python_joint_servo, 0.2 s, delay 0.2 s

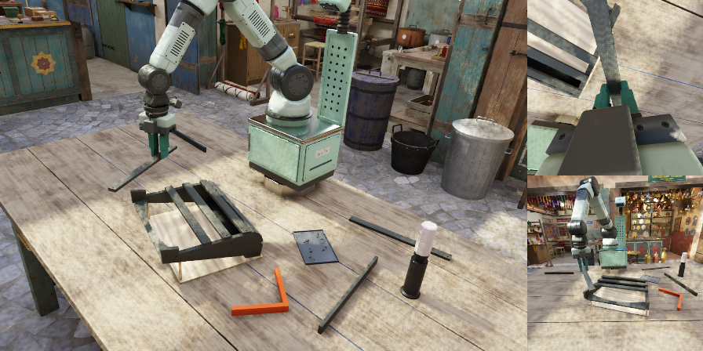R joints 24 34 9 112 -9 34 -35, 430 -158 192, 0 0 -100, 45 -90 0, 23. Camera 998 838 713, -63 -62 -47, -71 70 5
arm.servo_j([0.418, 0.597, 0.162, 1.953, -0.159, 0.600, -0.614])
arm.gripper.move(0.023)

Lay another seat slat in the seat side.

arm.servo_j([0.340, 0.697, 0.265, 1.841, -0.275, 0.638, -0.817])
arm.gripper.move(0.010)
